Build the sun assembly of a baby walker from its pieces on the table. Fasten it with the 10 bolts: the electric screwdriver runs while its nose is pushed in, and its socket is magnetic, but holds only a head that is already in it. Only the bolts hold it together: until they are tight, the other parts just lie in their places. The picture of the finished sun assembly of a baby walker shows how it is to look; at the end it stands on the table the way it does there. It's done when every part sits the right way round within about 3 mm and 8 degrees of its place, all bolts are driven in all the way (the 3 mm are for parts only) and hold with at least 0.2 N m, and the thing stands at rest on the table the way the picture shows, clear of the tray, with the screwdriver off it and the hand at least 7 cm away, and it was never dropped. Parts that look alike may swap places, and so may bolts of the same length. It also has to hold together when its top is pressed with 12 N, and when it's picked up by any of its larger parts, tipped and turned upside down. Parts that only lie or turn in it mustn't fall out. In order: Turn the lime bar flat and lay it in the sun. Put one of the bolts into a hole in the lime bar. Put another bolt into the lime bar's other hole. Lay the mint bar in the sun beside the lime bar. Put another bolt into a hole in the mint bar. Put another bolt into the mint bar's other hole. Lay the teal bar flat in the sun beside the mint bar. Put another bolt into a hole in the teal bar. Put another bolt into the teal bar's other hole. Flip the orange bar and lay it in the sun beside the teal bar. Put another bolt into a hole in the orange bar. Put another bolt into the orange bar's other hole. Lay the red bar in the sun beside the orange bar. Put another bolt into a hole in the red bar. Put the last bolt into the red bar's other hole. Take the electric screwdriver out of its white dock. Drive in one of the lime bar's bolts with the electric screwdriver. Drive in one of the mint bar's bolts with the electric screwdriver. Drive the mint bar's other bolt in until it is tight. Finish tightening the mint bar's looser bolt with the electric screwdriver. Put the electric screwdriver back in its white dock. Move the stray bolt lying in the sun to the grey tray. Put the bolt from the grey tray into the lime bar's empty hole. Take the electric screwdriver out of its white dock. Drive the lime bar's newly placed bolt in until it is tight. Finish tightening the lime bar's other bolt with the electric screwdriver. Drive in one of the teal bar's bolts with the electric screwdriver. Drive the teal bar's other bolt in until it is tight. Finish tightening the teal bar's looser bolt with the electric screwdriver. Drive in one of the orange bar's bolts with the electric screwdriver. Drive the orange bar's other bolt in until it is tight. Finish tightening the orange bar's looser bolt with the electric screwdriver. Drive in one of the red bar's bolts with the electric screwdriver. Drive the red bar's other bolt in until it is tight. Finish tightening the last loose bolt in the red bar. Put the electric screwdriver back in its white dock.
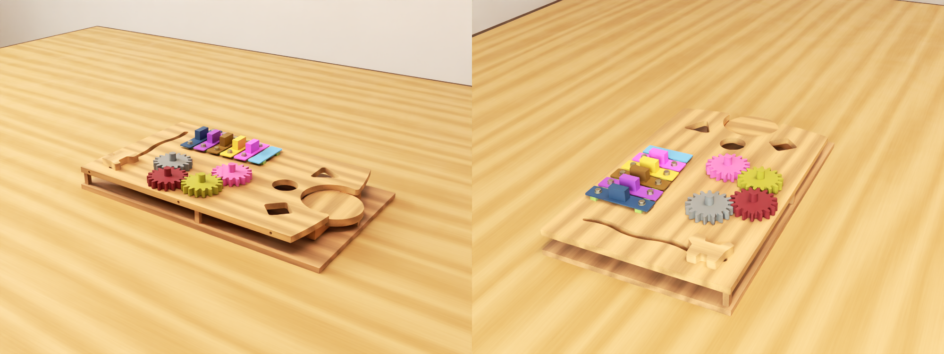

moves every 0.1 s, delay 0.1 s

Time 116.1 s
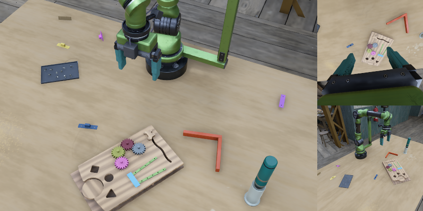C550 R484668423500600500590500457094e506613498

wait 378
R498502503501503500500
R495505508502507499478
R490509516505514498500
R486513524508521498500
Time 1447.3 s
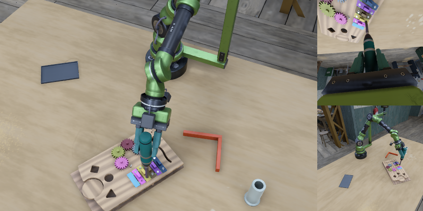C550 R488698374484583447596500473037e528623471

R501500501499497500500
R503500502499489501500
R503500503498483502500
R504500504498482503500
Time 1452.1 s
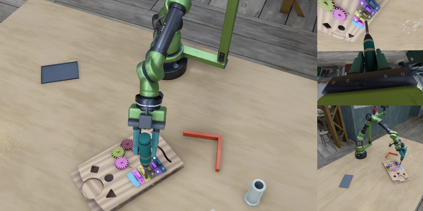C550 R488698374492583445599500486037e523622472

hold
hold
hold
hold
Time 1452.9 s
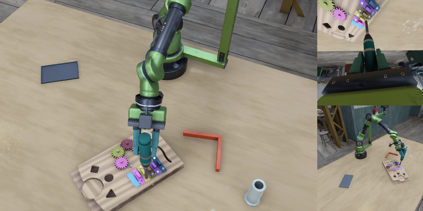C550 R488698374492583445599500486037e523622472

hold
hold
hold
hold
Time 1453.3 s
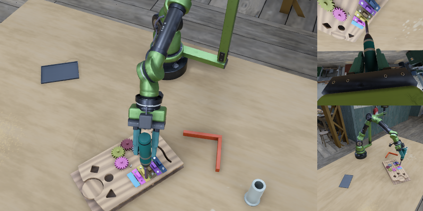C550 R488698374492583445599500486037e523622472

hold
hold
hold
hold
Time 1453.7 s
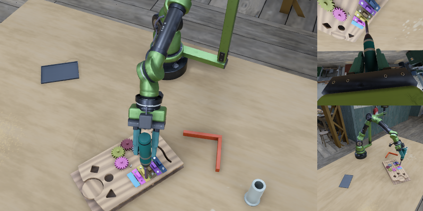C550 R488698374492583445599500486037e523622472

hold
hold
hold
hold
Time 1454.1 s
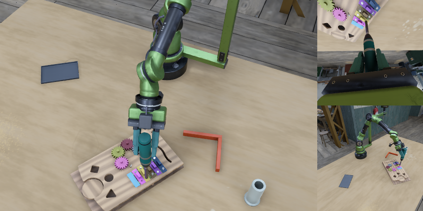C550 R488698374492583445599500486037e523622472

hold
hold
hold
hold
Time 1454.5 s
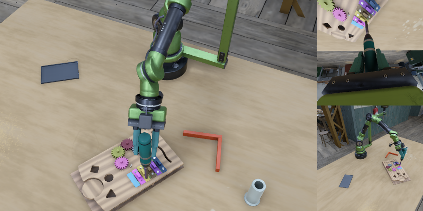C550 R488698374492583445599500486037e523622472

hold
hold
hold
hold
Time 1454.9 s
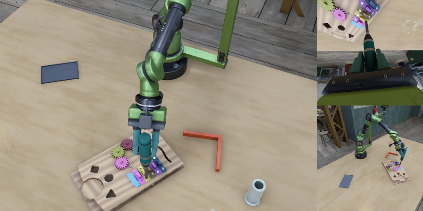C550 R488698374492583445599500486037e523622472

hold
hold
hold
hold
